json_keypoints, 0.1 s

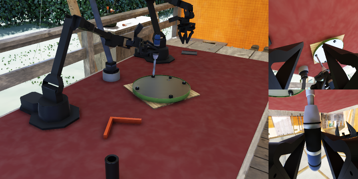R 240 101 194, 81 55 -20, -55 83 3, 31. L 296 336 190, 12 -33 -94, 76 -58 30, 44. Camera 879 -1085 589, -50 75 -43, 83 55 0
{"right": {"points": [142.6, 35.6, 218.1, 254.4, 79.8, 193.7, 226.1, 122.5, 195.1]}, "left": {"points": [281.5, 375.5, 302.2, 320.0, 317.2, 199.6, 271.6, 354.3, 180.3]}}

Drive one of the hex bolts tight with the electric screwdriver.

{"right": {"points": [142.5, 35.1, 216.0, 252.9, 81.4, 191.5, 227.1, 120.2, 192.7]}, "left": {"points": [281.6, 375.4, 302.2, 320.0, 317.1, 199.5, 271.6, 354.3, 180.3]}}
